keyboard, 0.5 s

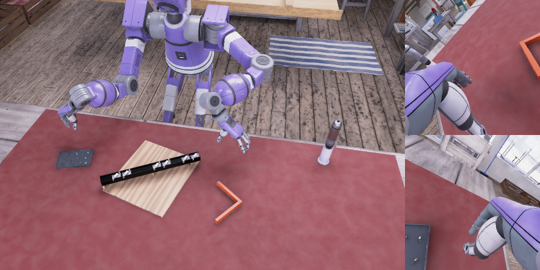R -581 987 1067, 0 100 0, -90 0 44, 9, tips 15 30 124, 15 64 125, 6 44 74, -10 40 66. L 117 986 947, 3 100 8, -88 -1 47, 96, tips 15 12 123, 21 -106 124, 4 -106 125, -12 -107 121. Base. Camera 1082, 0 70 72, 100 1 0

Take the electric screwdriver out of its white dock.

R> x1 L> d102 r5 w41 i6 e6 l3
